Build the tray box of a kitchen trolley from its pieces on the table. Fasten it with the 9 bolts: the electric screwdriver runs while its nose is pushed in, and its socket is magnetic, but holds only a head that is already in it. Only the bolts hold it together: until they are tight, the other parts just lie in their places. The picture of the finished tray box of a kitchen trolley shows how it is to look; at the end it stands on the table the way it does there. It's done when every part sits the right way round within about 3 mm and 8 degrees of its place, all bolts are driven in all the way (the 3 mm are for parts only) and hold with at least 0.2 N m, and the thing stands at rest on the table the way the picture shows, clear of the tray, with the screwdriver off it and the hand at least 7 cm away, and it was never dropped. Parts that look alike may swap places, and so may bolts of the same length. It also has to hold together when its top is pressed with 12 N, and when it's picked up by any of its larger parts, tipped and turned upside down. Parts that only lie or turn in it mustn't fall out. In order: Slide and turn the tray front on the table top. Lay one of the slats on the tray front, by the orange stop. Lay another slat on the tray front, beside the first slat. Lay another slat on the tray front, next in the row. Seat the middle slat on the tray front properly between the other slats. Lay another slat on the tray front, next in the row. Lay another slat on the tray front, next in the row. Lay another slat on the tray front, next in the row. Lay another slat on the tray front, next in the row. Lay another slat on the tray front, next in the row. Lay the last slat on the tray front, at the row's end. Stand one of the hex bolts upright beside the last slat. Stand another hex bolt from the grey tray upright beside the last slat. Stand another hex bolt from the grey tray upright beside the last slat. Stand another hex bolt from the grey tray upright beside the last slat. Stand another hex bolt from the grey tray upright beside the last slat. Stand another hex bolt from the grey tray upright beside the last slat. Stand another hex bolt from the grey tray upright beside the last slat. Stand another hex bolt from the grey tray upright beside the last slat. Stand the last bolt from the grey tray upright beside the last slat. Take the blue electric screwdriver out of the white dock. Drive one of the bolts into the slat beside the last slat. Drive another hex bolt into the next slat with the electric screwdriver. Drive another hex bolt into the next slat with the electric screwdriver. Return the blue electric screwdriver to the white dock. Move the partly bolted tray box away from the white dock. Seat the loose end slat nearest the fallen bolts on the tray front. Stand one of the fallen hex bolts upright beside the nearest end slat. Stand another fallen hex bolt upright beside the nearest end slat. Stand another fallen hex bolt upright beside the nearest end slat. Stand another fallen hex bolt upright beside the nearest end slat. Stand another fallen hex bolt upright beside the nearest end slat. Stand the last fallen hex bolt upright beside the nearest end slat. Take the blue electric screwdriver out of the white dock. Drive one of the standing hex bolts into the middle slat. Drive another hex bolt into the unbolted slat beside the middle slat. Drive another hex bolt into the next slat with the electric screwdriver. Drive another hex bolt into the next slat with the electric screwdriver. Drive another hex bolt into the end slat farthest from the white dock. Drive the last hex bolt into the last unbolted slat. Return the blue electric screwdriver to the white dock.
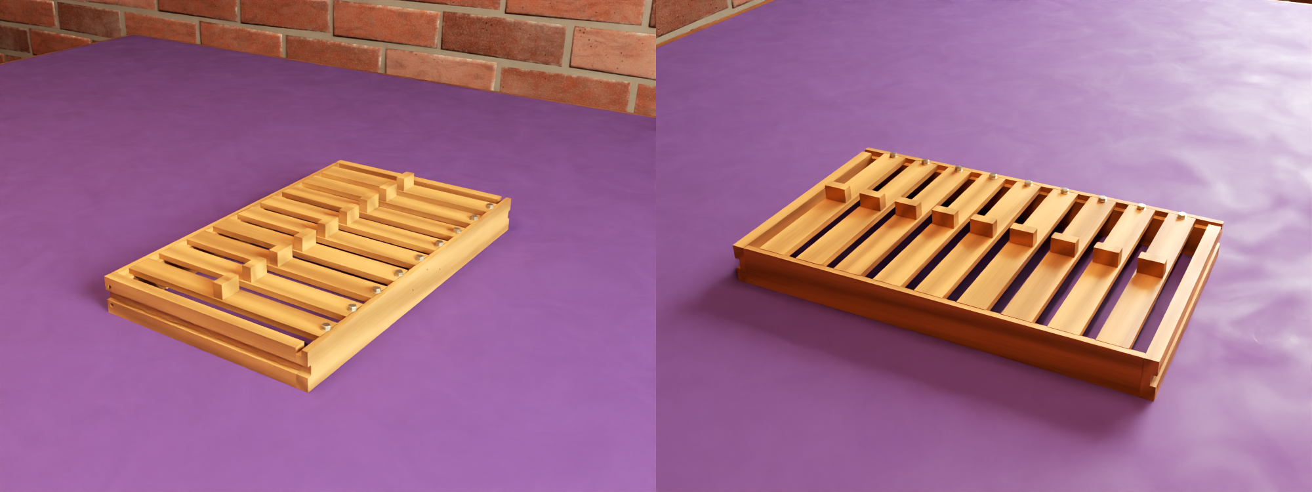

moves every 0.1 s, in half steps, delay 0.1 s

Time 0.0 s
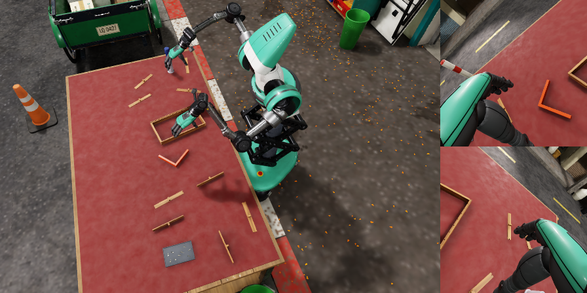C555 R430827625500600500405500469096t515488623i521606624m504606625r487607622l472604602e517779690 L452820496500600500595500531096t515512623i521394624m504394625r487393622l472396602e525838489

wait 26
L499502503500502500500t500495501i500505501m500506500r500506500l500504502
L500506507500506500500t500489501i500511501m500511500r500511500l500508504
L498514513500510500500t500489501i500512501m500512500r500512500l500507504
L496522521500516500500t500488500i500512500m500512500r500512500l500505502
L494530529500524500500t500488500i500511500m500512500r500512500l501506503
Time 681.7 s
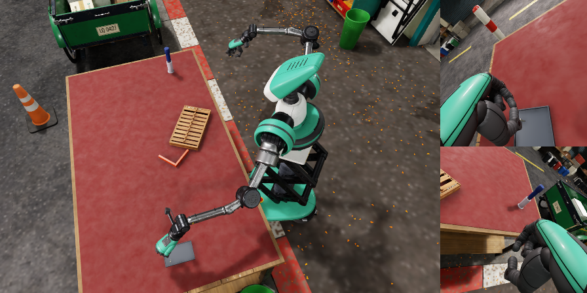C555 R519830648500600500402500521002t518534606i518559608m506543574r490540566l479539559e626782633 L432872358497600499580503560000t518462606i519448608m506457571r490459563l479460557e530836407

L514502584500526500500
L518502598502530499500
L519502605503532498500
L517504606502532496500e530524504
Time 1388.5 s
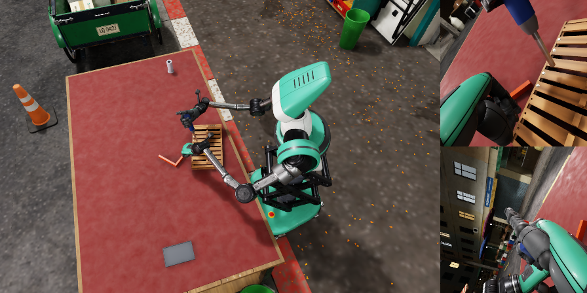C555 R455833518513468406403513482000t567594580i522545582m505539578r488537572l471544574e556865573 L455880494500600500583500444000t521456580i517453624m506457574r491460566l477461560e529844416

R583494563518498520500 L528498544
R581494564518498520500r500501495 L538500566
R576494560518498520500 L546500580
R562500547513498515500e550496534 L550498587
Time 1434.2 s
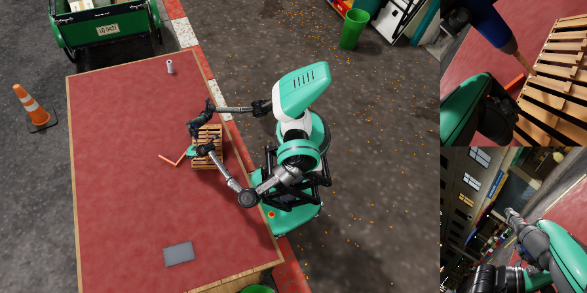C555 R465832493520490403402493481000t567594580i522544581m505538577r488536571l471543574e557867571 L460880488500600500583500444000t521456580i517453624m506457574r491460566l477461560e533845410

R473504437 L476498447
R480504454e476490482 L485500467
R487504473e484490500 L493500483
R494506490e492492507
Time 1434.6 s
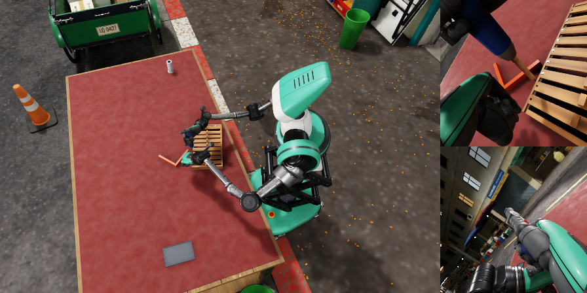C555 R459833481519490402402493481000t567594580i522544581m505538577r488536571l471543574e550865562 L455880478500600501583500444000t521456580i517453624m506457574r491460566l477461560e534843405

R499502498
hold
hold
hold
hold
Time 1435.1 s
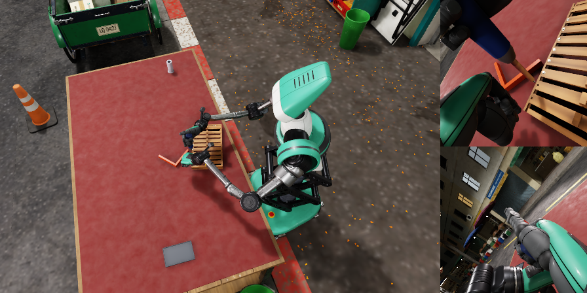C555 R459833480519490402402493482000t567594580i522544581m505538577r488536571l471543574e549864563 L455880478500600500583500444000t521456580i517453624m506457574r491460566l477461560e534843404

R502498499
hold
hold
hold
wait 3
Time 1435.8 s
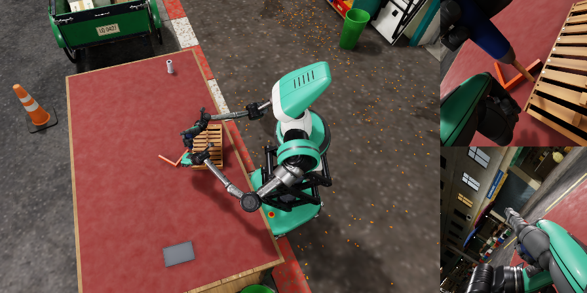C555 R459833480519490402402493482000t567594580i522544581m505538577r488536571l471543574e549864563 L455880478500600500583500444000t521456580i517453624m506457574r491460566l477461560e534843404

hold
hold
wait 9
R504504500
R507510500
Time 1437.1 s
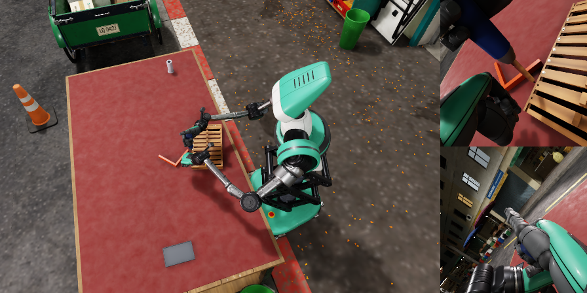C555 R459833480519490402402493482000t567594580i522544581m505538577r488536571l471543574e549864563 L455880478500600500583500444000t521456580i517453624m506457574r491460566l477461560e534843404

R508512502
R505512501
R503512501
R502508499
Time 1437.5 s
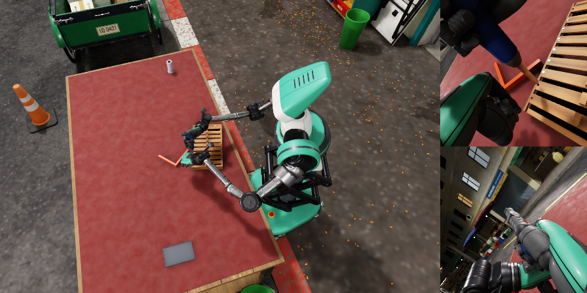C555 R460836480519490402402493482000t567594580i522544581m505538577r488536571l471543574e551865563 L455880478500600500583500444000t521456580i517453624m506457574r491460566l477461560e534843404

hold
R502502499
R500502500500500500500
hold
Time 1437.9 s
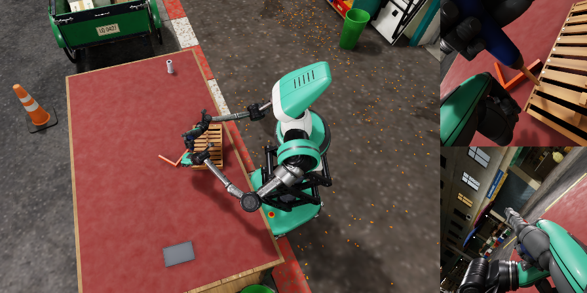C555 R460837480519490402402493482000t567594580i522544581m505538577r488536571l471543574e551865562 L455880478500600500583500444000t521456580i517453624m506457574r491460566l477461560e534843404

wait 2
R500500500
R501498502 L500498500
R501494502
R496494500
R493494500
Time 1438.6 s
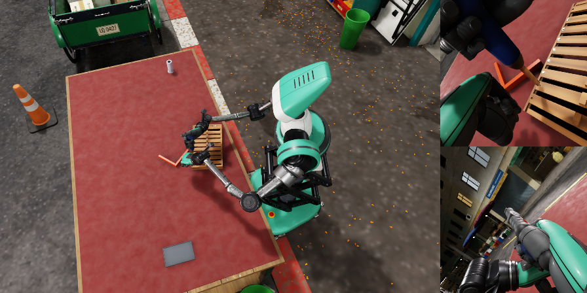C555 R460837480519490402402493482000t567594580i522544581m505538577r488536571l471543574e551865562 L455880478500600500583500444000t521456580i517453624m506457574r491460566l477461560e534843404

hold
hold
R500498500
hold
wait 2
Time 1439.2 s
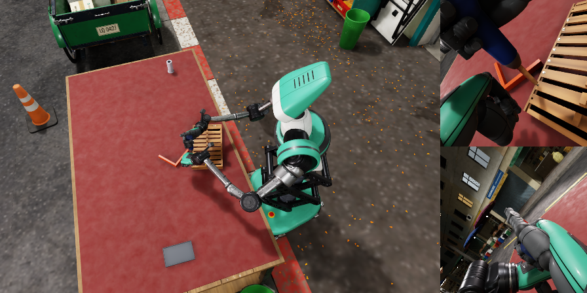C555 R459837480519490402402493482000t567594580i522544581m505538577r488536571l471543574e550865562 L455880478500600500583500444000t521456580i517453624m506457574r491460566l477461560e534843404

hold
R501500502
R499504503
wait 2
R503498501
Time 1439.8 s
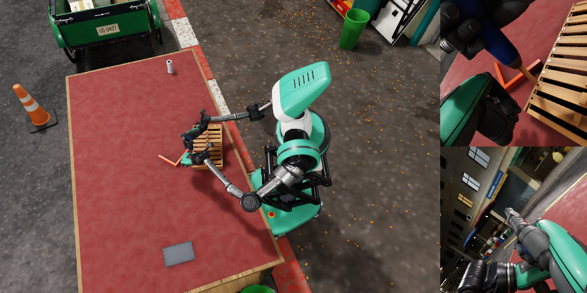C555 R459838480519490402402493482000t567594580i522544581m505538577r488536571l471543574e550865561 L455880478500600500583500444000t521456580i517453624m506457574r491460566l477461560e534843404

hold
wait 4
R502500499
hold
R502502499
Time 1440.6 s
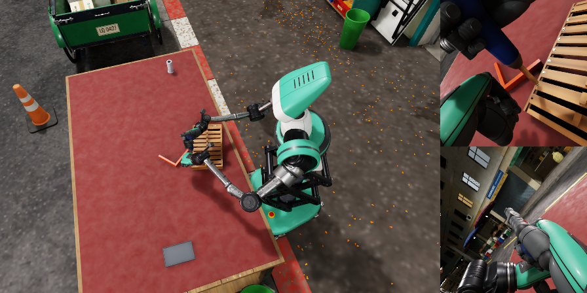C555 R459838480519490402402493482000t567594580i522544581m505538577r488536571l471543574e551865562 L455880478500600500583500444000t521456580i517453624m506457574r491460566l477461560e534843404

hold
hold
R500498500
hold
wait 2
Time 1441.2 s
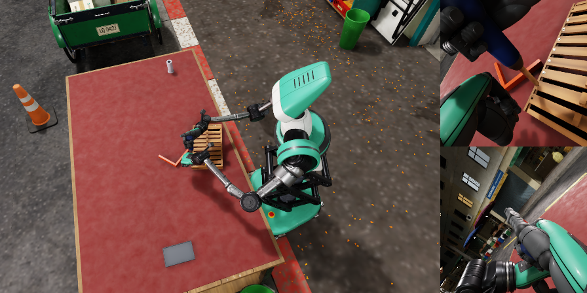C555 R459838480519490402402493482000t567594580i522544581m505538577r488536571l471543574e551865561 L455880478500600500583500444000t521456580i517453624m506457574r491460566l477461560e534843404

hold
R502502499
R500504500
hold
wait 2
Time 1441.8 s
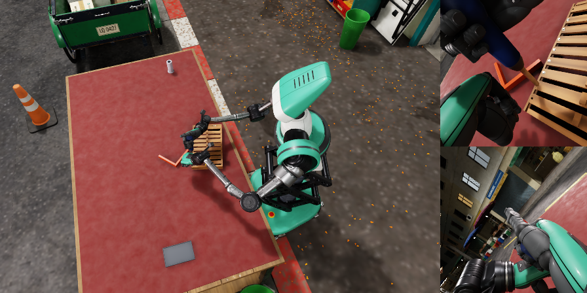C555 R459839480519490402402493482000t567594580i522544581m505538577r488536571l471543574e551865561 L455880478500600500583500444000t521456580i517453624m506457574r491460566l477461560e534843404

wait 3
R502500499
R502502499
R502504499
R502506499
R501506497
R501506497
R500506500
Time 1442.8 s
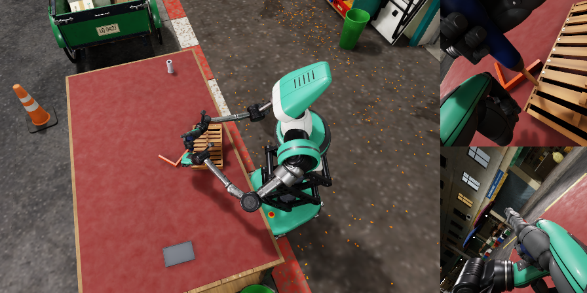C555 R459839480519490402402493482000t567594580i522544581m505538577r488536571l471543574e551865561 L455880478500600500583500444000t521456580i517453624m506457574r491460566l477461560e534843404

R500506500
R500506500
hold
R500506500
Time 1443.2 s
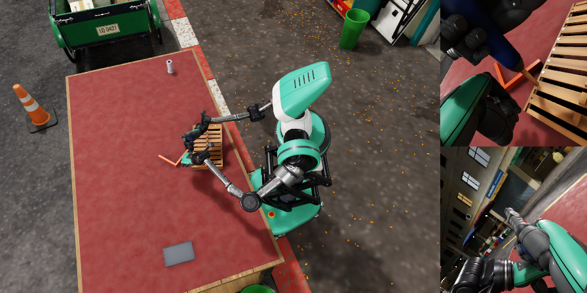C555 R459840480519491402402492482000t567594580i522544581m505538577r488536571l471543574e551865561 L455880478500600500583500444000t521456580i517453624m506457574r491460566l477461560e534843404

hold
R500508500
hold
hold
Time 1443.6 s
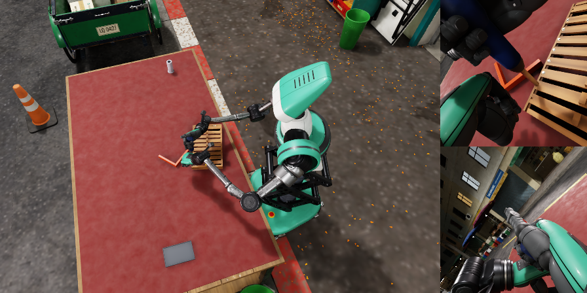C555 R460840480519491402402492482000t567594580i522544581m505538577r488536571l471543574e551865561 L455880478500600500583500444000t521456580i517453624m506457574r491460566l477461560e534843404

hold
hold
hold
R499506498
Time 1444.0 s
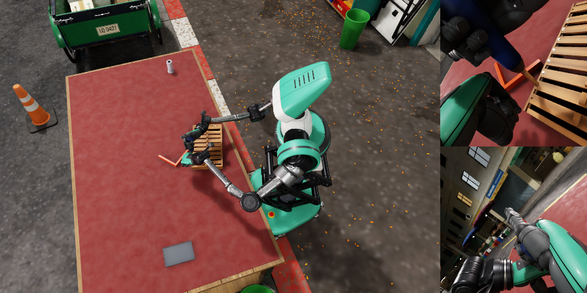C555 R460840480519491402402492482000t567594580i522544581m505538577r488536571l471543574e551865561 L455880478500600500583500444000t521456580i517453624m506457574r491460566l477461560e534843404

R499508498
hold
R500506500
hold
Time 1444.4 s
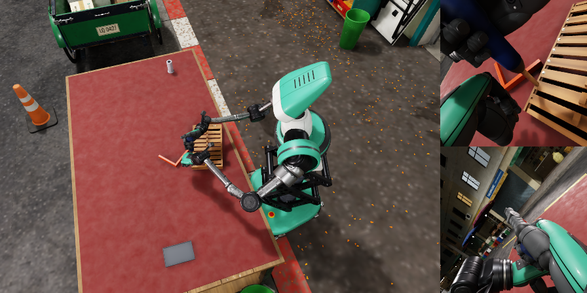C555 R459840479519491402402492482000t567594580i522544581m505538577r488536571l471543574e551865561 L455880478500600500583500444000t521456580i517453624m506457574r491460566l477461560e534843404

hold
hold
hold
hold
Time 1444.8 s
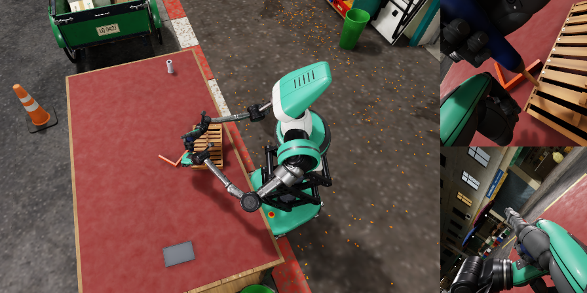C555 R459840479519491402402492482000t567594580i522544581m505538577r488536571l471543574e551865561 L455880478500600500583500444000t521456580i517453624m506457574r491460566l477461560e534843404

Re517520446
hold
hold
R500506500
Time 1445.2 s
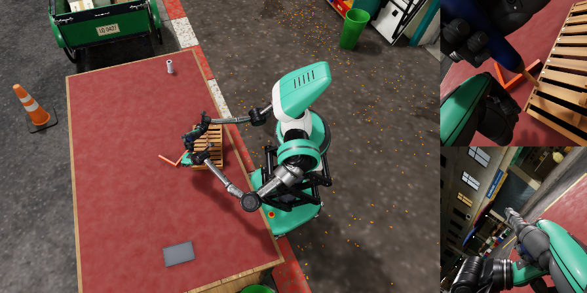C555 R459840479519491402402492482000t567594580i522544581m505538577r488536571l471543574e553868554 L455880478500600500583500444000t521456580i517453624m506457574r491460566l477461560e534843404

hold
R500508500r500501495
hold
R500508500
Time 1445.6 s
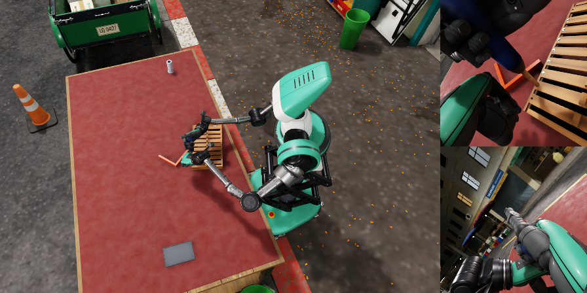C555 R459841479519491402402492482000t567594580i522544581m505538577r488536571l471543574e553868554 L455880478500600500583500444000t521456580i517453624m506457574r491460566l477461560e534843404

R500510500
hold
hold
hold
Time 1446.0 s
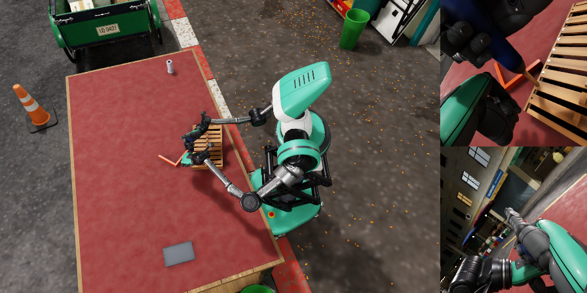C555 R460841479519491402402492482000t567594580i522544581m505538577r488536571l471543574e553868554 L455880478500600500583500444000t521456580i517453624m506457574r491460566l477461560e534843404

hold
R500508500
hold
hold
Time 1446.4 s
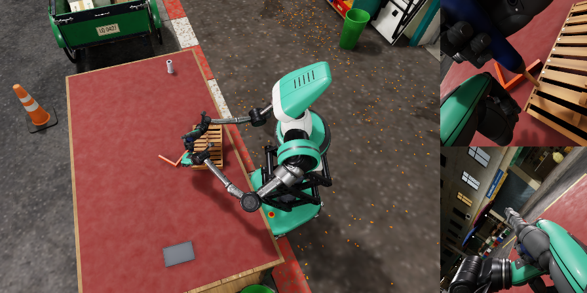C555 R459841479519491402402492482000t567594580i522544581m505538577r488536571l471543574e553868554 L455880478500600500583500444000t521456580i517453624m506457574r491460566l477461560e534843404

R500510500
hold
hold
Ri500500495m500502493
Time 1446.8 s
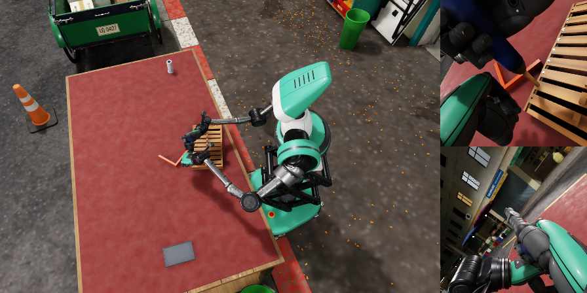C555 R460841479519491402402492482000t567594580i522544581m505538577r488535570l471543574e553868554 L455880478500600500583500444000t521456580i517453624m506457574r491460566l477461560e534843404

Rr500501495l500500499
hold
hold
hold
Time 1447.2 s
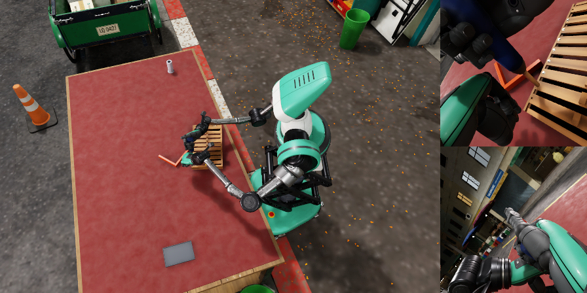C555 R460841479519491402402492482000t567594580i521544581m505538577r488535570l472543574e553868554 L455880478500600500583500444000t521456580i517453624m506457574r491460566l477461560e534843404

hold
R498510501
hold
R500508500
hold
Re512510461
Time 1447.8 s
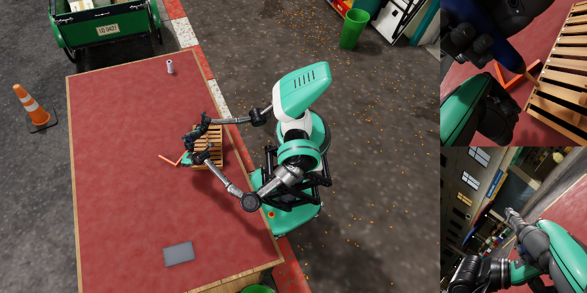C555 R460841479519491402402492482000t567594580i521544581m505538576r488535570l472543574e553868554 L455880478500600500583500444000t521456580i517453624m506457574r491460566l477461560e534843404

hold
hold
hold
Re501500506
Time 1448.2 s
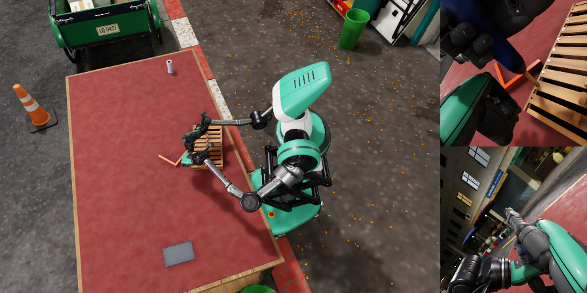C555 R460841479519491402402492482000t567594580i521544581m505538576r488535570l472543574e554869550 L455880478500600500583500444000t521456580i517453624m506457574r491460566l477461560e534843404

R498506501 L500498500
R497502502e498498513
R492500507496500498500e494496517
R486498512494500494500
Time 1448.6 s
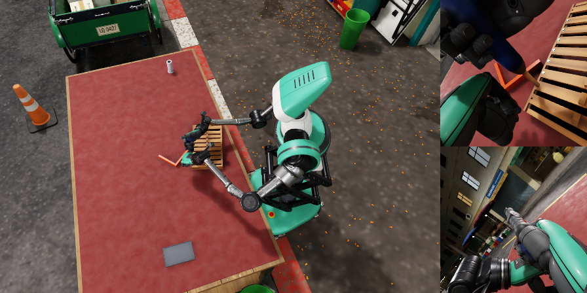C555 R459841480519491402402492482000t567594580i521544581m505538576r488535570l472543574e553868553 L455879478500600500583500444000t521456580i517453624m506457574r491460566l477461560e534843404

R480498521489500488500e489492513
R471498530481500483500e487488517
R464500537477500476500e483486519
R459502540476500475500e481484520 L500502500
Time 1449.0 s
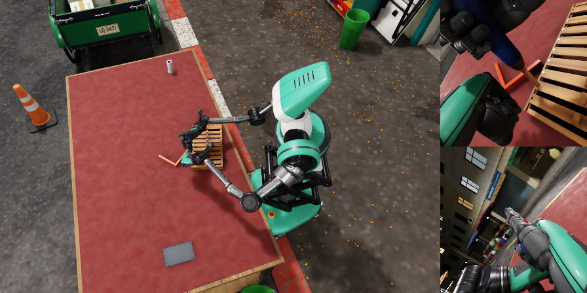C555 R455839483518482403402498482000t567594580i521544581m505538576r488535570l472543574e551866555 L455879478500600500583500444000t521456580i517453624m506457574r491460566l477461560e534843404

R459504540476502475500e481484515
R463504535476502475500
R472500528479500480500
R482492517
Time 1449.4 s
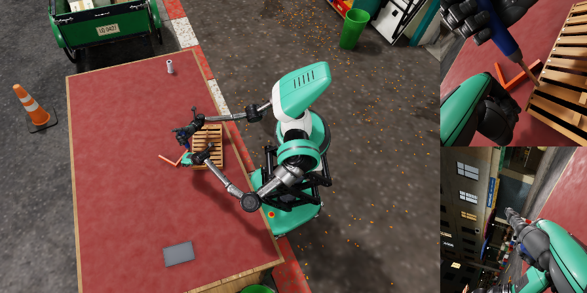C555 R447838492512463408403513481000t567594580i521544581m505538576r488535570l472543574e547863558 L455879478500600500583500444000t521456580i517453624m506457574r491460566l477461560e534843404

R491484512
R501476509
R512476514 L503498505
R526478524504502502500 L507498512
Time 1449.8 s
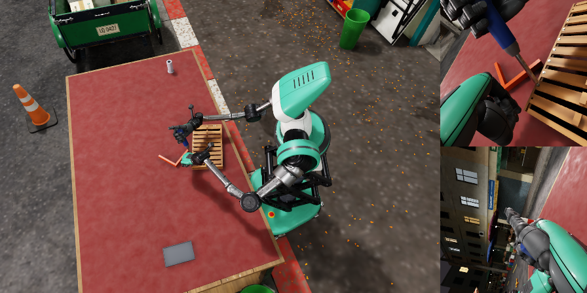C555 R444836495511458410403517480000t567594580i521544581m505538576r488535570l472543574e546862558 L455880478500600500583500444000t521456580i517453624m506457574r491460566l477461560e534843404

R540484541508500507500 L516500528
R555488556511500512500 L525500548
R565492564512500514500 L535500568
R570494568512498514500 L544498583
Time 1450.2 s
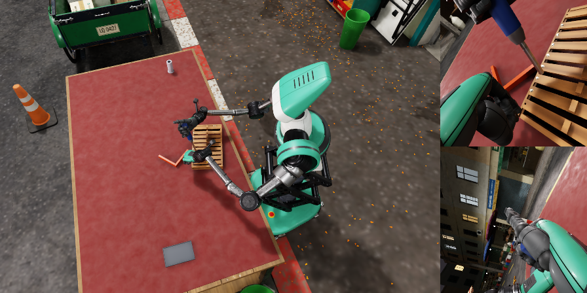C555 R452833503512463408403513482000t567594580i521544581m505538576r488535570l472543574e552865567 L458880484500600500583500444000t521456580i517453624m506457574r491460566l477461560e534844407

R572494572513498515500 L550500591
R572494572513498515500 L550500594e486510552
R572494572513498515500 L550502594
R571494570513498515500 L549498592
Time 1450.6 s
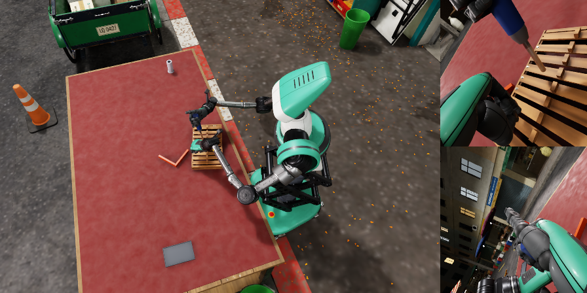C555 R467832518515474405402505483000t567594580i521544581m505538576r488535570l472543574e565867579 L468880503500600500583500444000t521456580i517453624m506457574r491460566l477461560e531847417

R570494568512498514500 L549498592500498500500
R569496567512498514500 L547498593
R560500560512498514500 L545500590
R547504545509498511500 L540498581e494496561
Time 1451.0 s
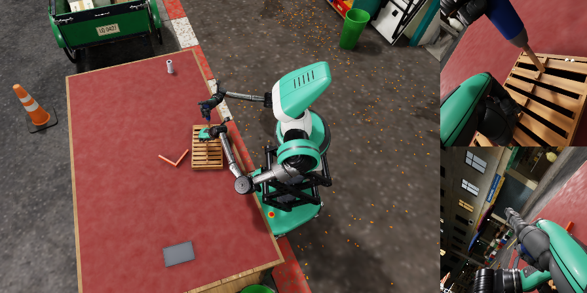C555 R482832533517485403401497483000t567594580i521544581m505538576r488535570l472543574e579866588 L478880523500600500583500444000t521456580i517453624m506457574r491460566l477461560e529849431

R531506530506498506500 L533500562
R516506516502498503500 L523500540
R506504506 L513500523
L505500509
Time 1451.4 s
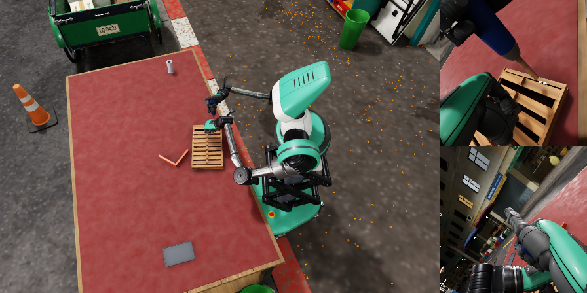C555 R489833540518489402402493482000t567594580i521544581m505537576r488535570l472543574e586865591 L485880537500600500583500444000t521456580i517453624m506457574r491460566l477461560e528848442

hold
hold
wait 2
R500498500503500501500
hold
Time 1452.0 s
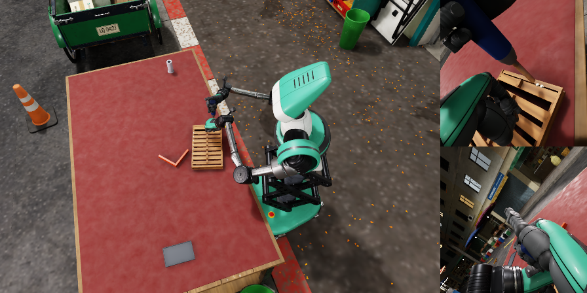C555 R489834540519489402402493482000t567594580i521544581m505537576r488535570l472543574e586866590 L486880538500600500583500444000t521456580i517453624m506457574r491460566l477461560e529848443

hold
R502498499
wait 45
R500502500
R499510498
R499518498
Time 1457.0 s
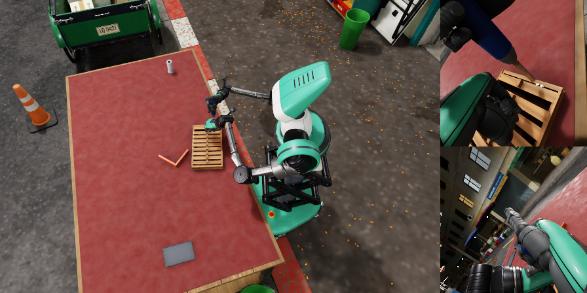C555 R489834540519490402402493482000t567594580i521544581m505537576r488535570l472543574e585866590 L486880538500600500583500444000t521456580i517453624m506457574r491460566l477461560e529848443

R497520499
R498518501
R500512500
R502506499
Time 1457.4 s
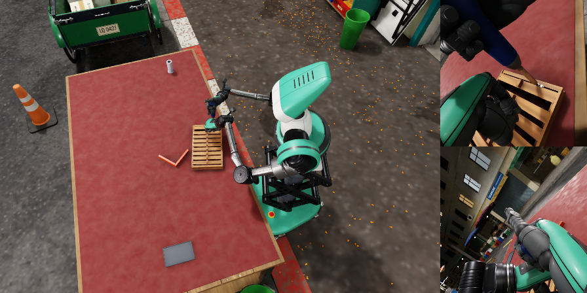C555 R489838540519490402402492482000t567594580i521544581m505537576r488535570l472543574e586867589 L486880538500600500583500444000t521456580i517453624m506457574r491460566l477461560e529848443

R502504499
R502504499
R501504497
hold
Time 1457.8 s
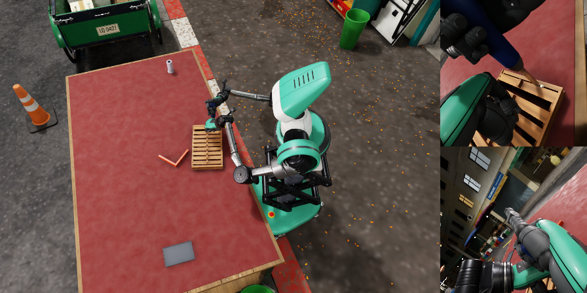C555 R489840540519490402402492482000t567594580i521544581m505537576r488535570l472543574e586867589 L486880538500600500583500444000t521456580i517453624m506457574r491460566l477461560e529848443

R500504500
hold
hold
hold
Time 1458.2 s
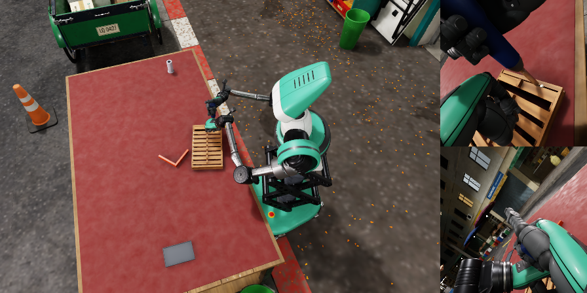C555 R489840540519491402402492482000t567594580i521544581m505538576r488535570l472543574e586867589 L486880538500600500583500444000t521456580i517453624m506457574r491460566l477461560e529848443

hold
hold
hold
R499504498
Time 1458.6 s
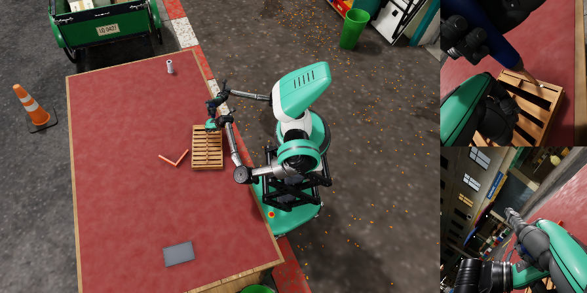C555 R489840540519491402402492482000t567594580i521544581m505538576r488535570l472543574e586867589 L486880538500600500583500444000t521456580i517453624m506457574r491460566l477461560e529848443

R501506497
R501508497
R500510500
hold
